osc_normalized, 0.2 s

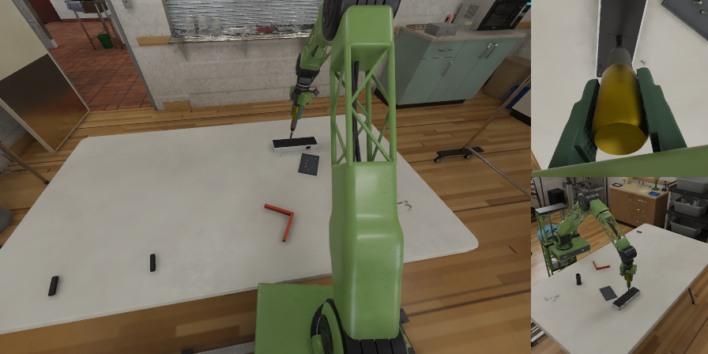R 938 75 191, -6 11 -99, -84 -54 -1, 34. Base. Head 2 48. Camera 19 197 746, 67 2 -74, 3 -100 0

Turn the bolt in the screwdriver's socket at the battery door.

[-0.001, -0.002, 0.010, -0.001, 0.004, -0.014, 1.00, 0.000, 0.000, 0.000, 0.000, 0.000]
